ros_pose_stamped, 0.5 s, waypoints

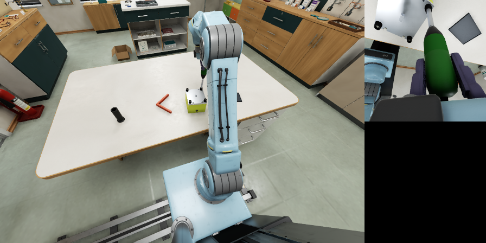R 592 -146 1023, -21 -16 -96, 59 -81 0, 36. Base. Camera 8 163 1408, 55 -17 -81, -30 -95 0
pose: {position: {x: 0.5920, y: -0.1460, z: 1.0233}, orientation: {x: 0.942, y: 0.309, z: -0.126, w: 0.044}}
gripper: {position: 0.0365}
base: {forward: 0.0000, left: 0.0000, turn_left: 0.000}

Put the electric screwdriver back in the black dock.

pose: {position: {x: 0.5930, y: -0.1462, z: 1.0389}, orientation: {x: 0.941, y: 0.310, z: -0.126, w: 0.043}}
gripper: {position: 0.0000}
